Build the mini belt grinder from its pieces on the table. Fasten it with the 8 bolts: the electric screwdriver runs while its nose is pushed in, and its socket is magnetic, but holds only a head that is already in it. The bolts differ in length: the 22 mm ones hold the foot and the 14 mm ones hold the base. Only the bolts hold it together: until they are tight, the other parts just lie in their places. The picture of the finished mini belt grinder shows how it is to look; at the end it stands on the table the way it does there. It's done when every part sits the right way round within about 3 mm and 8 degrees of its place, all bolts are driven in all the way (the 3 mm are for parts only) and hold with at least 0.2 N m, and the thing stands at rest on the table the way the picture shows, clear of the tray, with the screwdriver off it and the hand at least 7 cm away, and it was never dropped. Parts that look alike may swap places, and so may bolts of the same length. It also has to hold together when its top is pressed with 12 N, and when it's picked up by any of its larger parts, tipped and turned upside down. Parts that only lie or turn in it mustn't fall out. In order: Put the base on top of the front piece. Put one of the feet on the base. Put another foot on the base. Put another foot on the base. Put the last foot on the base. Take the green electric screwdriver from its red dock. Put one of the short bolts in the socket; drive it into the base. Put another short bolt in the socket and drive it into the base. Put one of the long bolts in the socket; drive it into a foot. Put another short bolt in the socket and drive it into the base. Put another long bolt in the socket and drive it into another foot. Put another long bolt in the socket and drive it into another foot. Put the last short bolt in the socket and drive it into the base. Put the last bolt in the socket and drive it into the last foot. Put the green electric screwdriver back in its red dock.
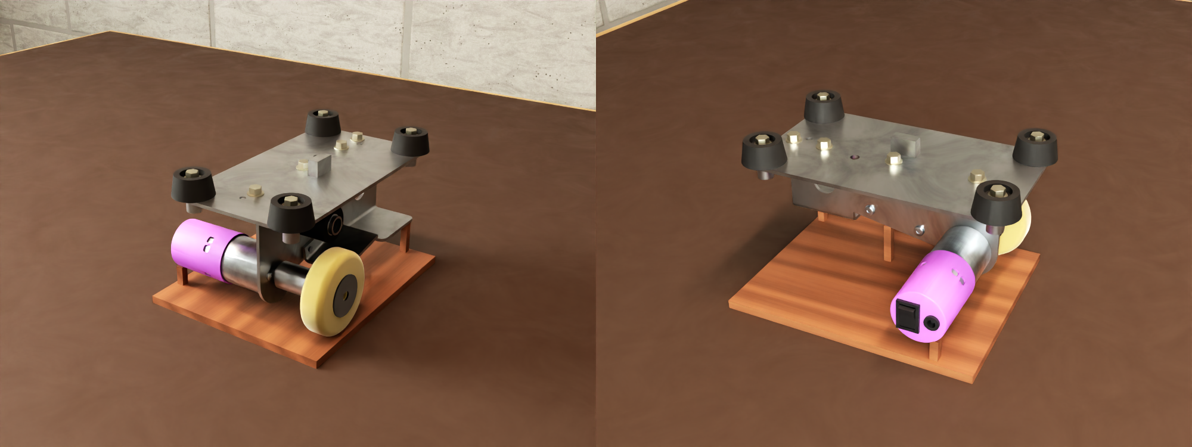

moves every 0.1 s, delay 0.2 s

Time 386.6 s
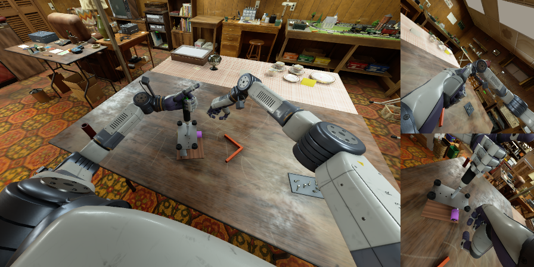C550 R520623380500600501404500530007t518531606i518563608m506544574r490540566l479539560e571570300 L497588361580503439439502420000t566405579i522465564m505466567r489467567l472458574e399609305 E522549

hold
hold
hold
L500505501
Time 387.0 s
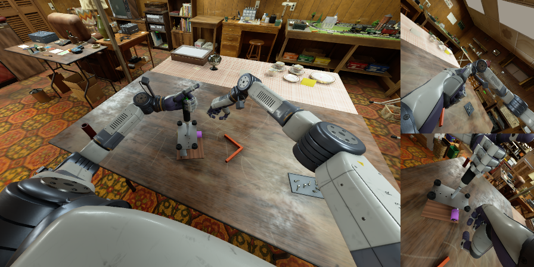C550 R520623380500600501404500530007t518531606i518563608m506544574r490540566l479539560e571570300 L497588361580503439439502420000t566405579i522465564m505466567r489467567l472458574e399609305 E522549

hold
hold
hold
hold
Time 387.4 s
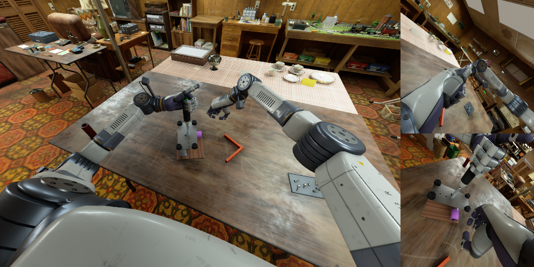C550 R520623380500600501404500530007t518531606i518563608m506544574r490540566l479539560e571570300 L497588361580503439439502420000t566405579i522465564m505466567r489467567l472458574e399609305 E522549

L499505501
hold
hold
hold
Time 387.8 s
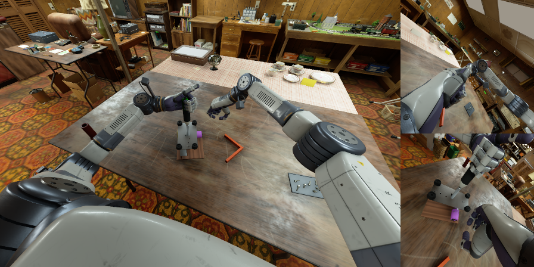C550 R520623380500600501404500530007t518531606i518563608m506544574r490540566l479539560e571570300 L497589361580503440440502420000t566405579i522465564m505466567r489467567l472458574e399609305 E522549

R503502499t499496500i499503500
R510504494500501500500 L500505501
R519507489500503500500t500497500
R527510484500504500500
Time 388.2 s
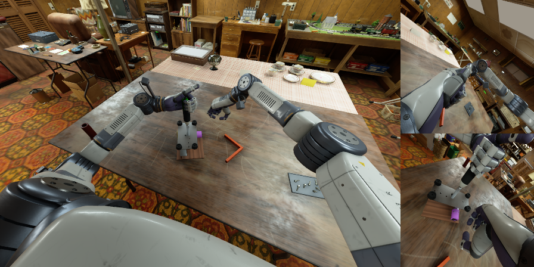C550 R521623380500600501404500530009t517530606i518564608m506544574r490540566l479539560e572571300 L497589361580503440439502420000t566405579i522465564m505466567r489467567l472458574e399609305 E522549

R533512481500504500500
R536513477499504500500
R537513476499504500500e544506475
R539512475499505501500 Le500501499
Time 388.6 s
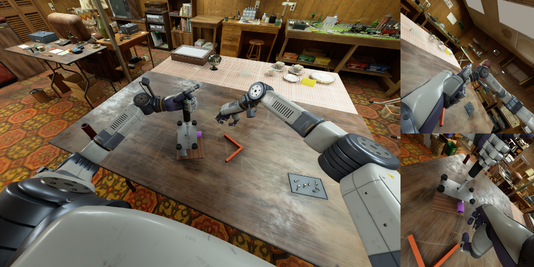C550 R532627372500600501406500535012t517528606i517566608m507544574r490540566l479539560e587574294 L497589361580504440439502420000t566405579i522465564m505466567r489467567l472458574e399609305 E522549

R539512475500505501500
R539513475500505500500
R539514474499505500500
R540513475499505500500
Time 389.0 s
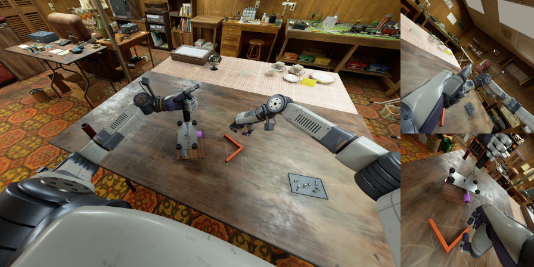C550 R548632362500600501409500541012t517528606i517566608m507544574r490540566l479539560e604576283 L497589361580504440439502420000t566405579i522465564m505466567r489467567l472458574e399609305 E522549

R540513475500504500500
R539513475500504500500e525501467
R539513475499505500500
R538513476499505500500
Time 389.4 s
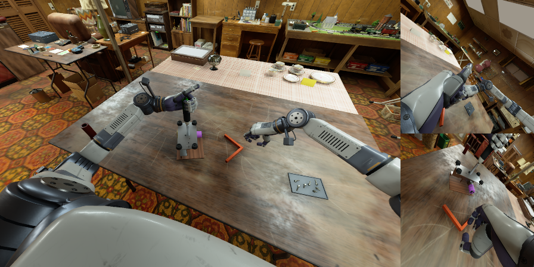C550 R565637351500600501412500547012t517528606i517566608m507544574r490540566l479539560e617579269 L497589361580504440439502420000t566405579i522465564m505466567r489467567l472458574e399609305 E522549

R538514476499505500500
R539513476500505500500
R540514476500505500500e516499468
R540514476500504500500
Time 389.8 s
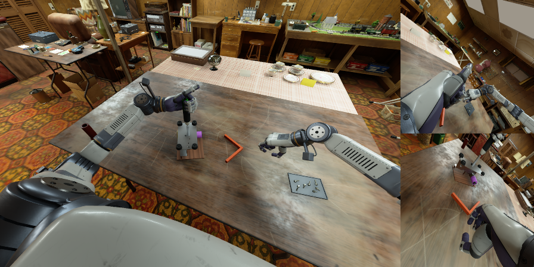C550 R580643340500600500415500553012t517528606i517566608m506544574r490540566l479539560e625580255 L497589361580504440439502420000t566405579i522465564m505466567r489467567l472458574e399609305 E522549

R540513477500505500500
R540512476499505500500
R540514475499505500500
R539514476500505500500
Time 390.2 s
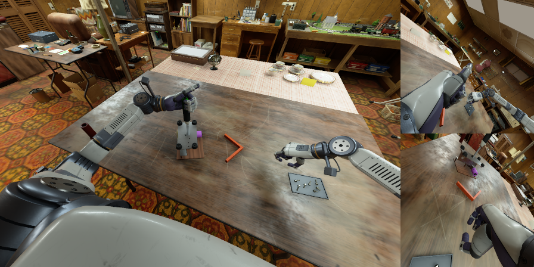C550 R597647330500600501419499559012t517528606i517566608m507544574r490540566l479539560e631580242 L497588361580504439439502420000t566405579i522465564m505466567r489467567l472458574e398608305 E522549

R539515476500505500500e505497476
R538515476500504500500
R535513478499504500500
R531511480499504500500
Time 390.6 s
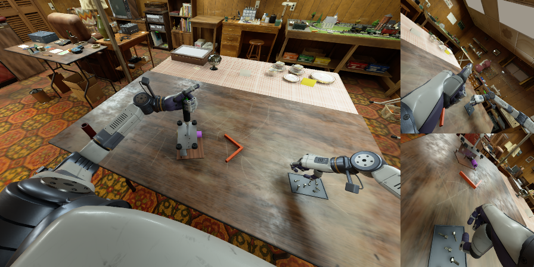C550 R613654320500600501424500565012t517528606i517566608m507544574r490540566l479539560e633580231 L497589361580504440439502420000t566405579i522465564m505466567r489467567l472458574e399609305 E522549

R527509483500504500500
R523508485
R519506488500502499500
R515506490
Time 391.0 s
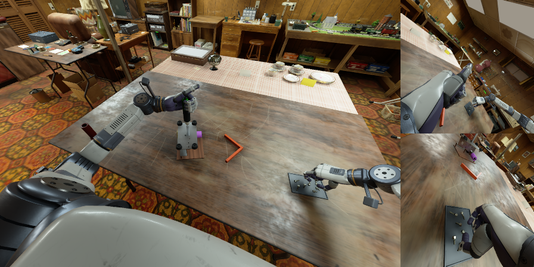C550 R625658311500600501427499569012t517528606i517566608m507544574r490540566l479539560e634580224 L497589361580504439439502420000t566405579i522465564m505466567r489467567l472458574e399609305 E522549

R510504494500501500500
hold
hold
hold
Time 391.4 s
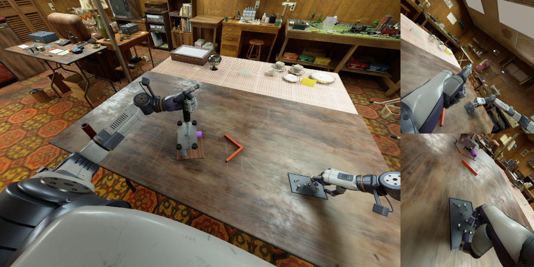C550 R631660307500600501428500570012t517528606i517566608m506544574r490540566l479539560e634580221 L497589361580504439439502420000t566405579i522465564m505466567r489467567l472458574e399609305 E522549

hold
R500500501
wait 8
R498505499499502500500
R495509497
R495511497499502499500
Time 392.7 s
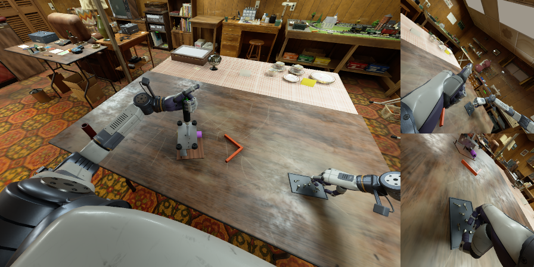C550 R631660308500600501429500570012t517528606i517566608m507544574r490540566l479539560e634580221 L497589361580504439439502420000t566405579i522465564m505466567r489467567l472458574e399609305 E522549

R497509498
R498508499
R499507500
R500506501
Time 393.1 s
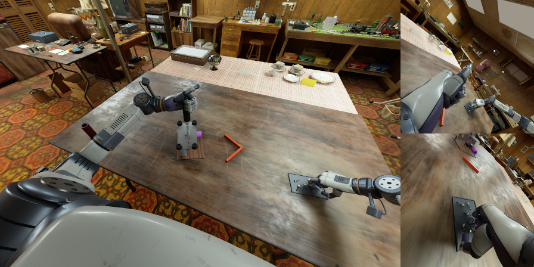C550 R629664306501600499430501572012t517528606i517566608m507544574r490540566l479539560e634581220 L497589361580504439439502420000t566405579i522465564m505466567r489467567l472458574e399609305 E522549

R500505501
R500503501
R500502501
hold
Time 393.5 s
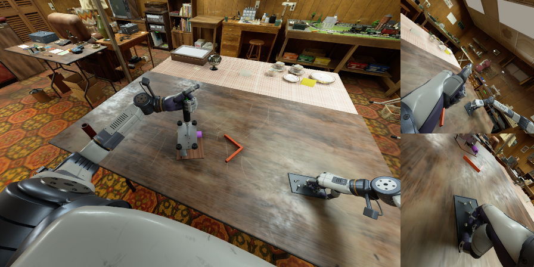C550 R629666306501600500430501572012t517528606i517566608m506544574r490540566l479539560e634582220 L497589361580504439439502420000t566405579i522465564m505466567r489467567l472458574e399609305 E522549

Rt500505500i501495500
R500501500
R501501499i501495500e501497501
R502501499i500496500
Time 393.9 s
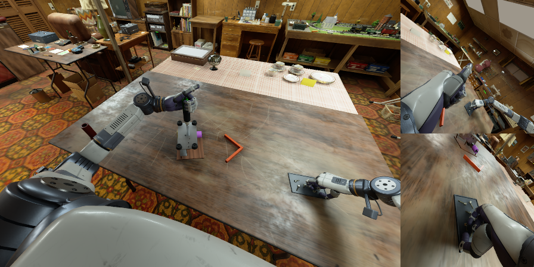C550 R629666306501600500430501572009t518530606i518564608m507544574r490540566l479539560e634582220 L497589361580504439439502420000t566405579i522465564m505466567r489467567l472458574e399609305 E522549

R502501499t500501500i500497500
Rt500501500
Rt500503500
Rt500501499i500497499r500500499l500500499
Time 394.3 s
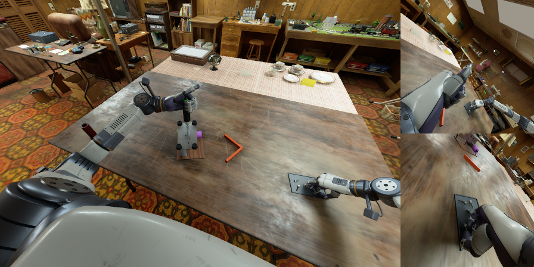C550 R630667306501600500430501572003t518533606i518559608m507544574r490540566l479539560e634581221 L497589361580504439439502420000t566405579i522465564m505466567r489467567l472458574e399609305 E522549

Rt501503498i501495498m500500497r500500497l500500498
Rt500504497i501493497l501500497
Rt500505498m500500497r500500497
Rt500504499i501496499m500500497r500500497l501501497
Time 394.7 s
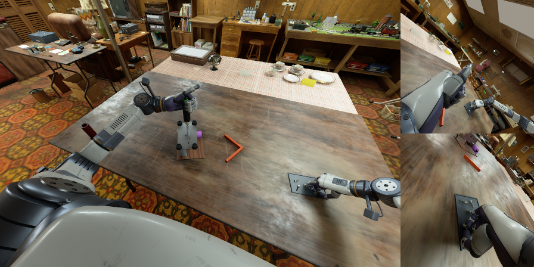C550 R630667305501600500430501572000t518536605i519555607m507544572r490540565l479539558e634581220 L497589361580504439439502420000t566405579i522465564m505466567r489467567l472458574e399609305 E522549

Rm500500497r500500497
Rt501504499i501496499m500500497r500500497l500500498
Ri501495498m500500497r500500497l500500498
Rt501505498m500500497l500500498
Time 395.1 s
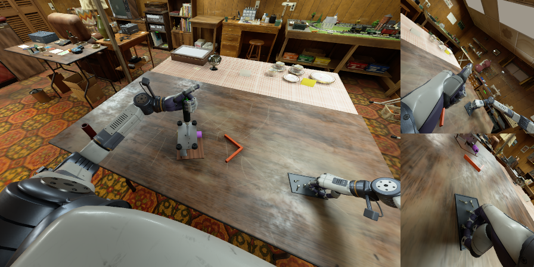C550 R630667305501600500430501572000t518538605i520553607m507544568r490540561l479540555e634581220 L497589361580504439439502420000t566405579i522465564m505466567r489467567l472458574e399609305 E522549

R500499501m500500497r500501497l500501498
R500498500i500494497m500500497l500501498
R501495500t500506497m500501498
R501493500r500501499l500501499
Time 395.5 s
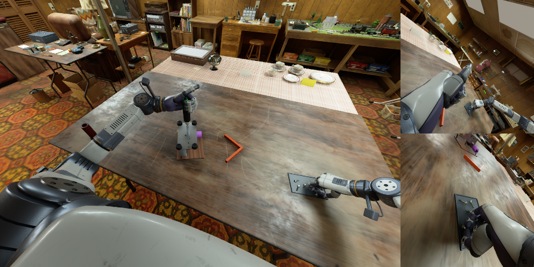C550 R630667306501600500430501572000t518538606i520553607m507544565r490540558l479540553e634581220 L497589361580504439439502420000t566405579i522465564m505466567r489467567l472458574e399609305 E522549

R500490500m500501499
R500488500t501506497r500501499l500501499
R500491501r500501499
hold
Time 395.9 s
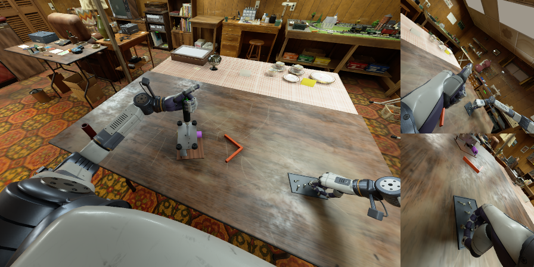C550 R630663305501600500430501572000t517538606i519552607m507545563r490541557l478541551e634580219 L497589361580504439439502420000t566405579i522465564m505466567r489467567l472458574e399609305 E522549

Rr499502499
hold
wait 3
R498498502499501501500t501510494i502491494m500500501r500499501l500500501 L500500501
R494495504497503504500t503517489i504485489m500500502 L500492500
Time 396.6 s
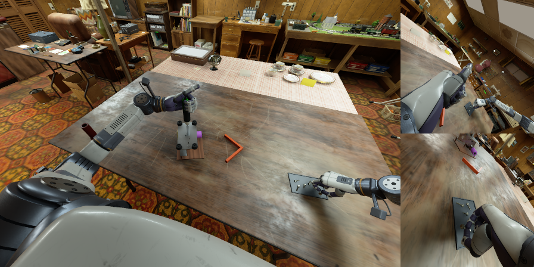C550 R630662305501600500430501572000t518538606i519552607m507545563r490543556l478542551e635579219 L497589361580504439439502420000t566405579i522465564m505466567r489467567l472458574e399609305 E522549

R489490507495505506500t503521486i504482485m500500501r500500501 L500481500500500499500
R485485510493508508500r500501500 L501470499
R481482511492510510500i504483488m500500499r500501499 L506466496501500500500
R500500499500500500500t503519487l501500499 L500499499
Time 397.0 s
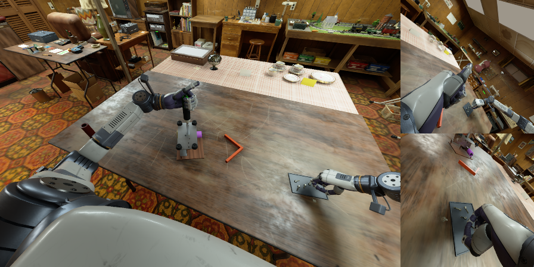C550 R627659306495600495434501575000t518541605i520550606m507545564r490543557l478542552e635579219 L497584360580502439439502421000t566405579i522465564m505466567r489467567l472458574e398608305 E522549

Lm500496493
Rt503521486i504482486
hold
L500499499
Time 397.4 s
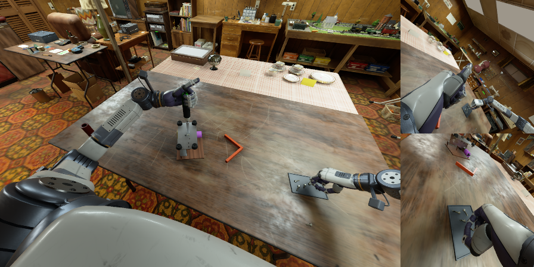C550 R626658307493600493436501577000t518541605i520550607m507545563r490543556l478542551e635579220 L497582360580502439439502421000t566405579i522465564m505467567r489467567l472458574e398607306 E522549

Rt503519487i504483487
Ri504484487
Rt503518488i504484488l500500501
Rm500500501r500500501
hold
Rt503517488i504485488
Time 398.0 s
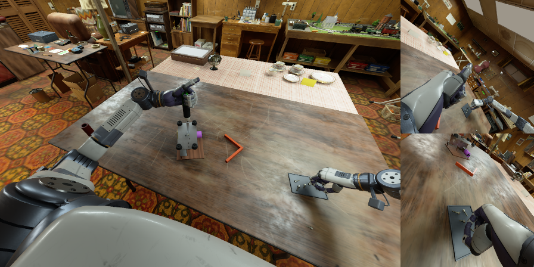C550 R626658307493600493436501576000t518541606i519550607m507545563r490543556l478542551e635579220 L498582360580502439439502421000t566405579i522465564m505467567r489467567l472458574e398607306 E522549

hold
hold
Rt503518488i504484488
hold
hold
Rt503517488i504485488
Ri504485489
hold
Ri504485488
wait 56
R500498500t502516489i503486489m500500501r500499501l501499501
R500494499t501507495i501495495m500499504r500499502l501498502
R500490499t500495499i499507499r500498506l501497504
R500488499t500490501i499512500m499499508r500498508l500499504
R499490499500498500500t500490502l500499503
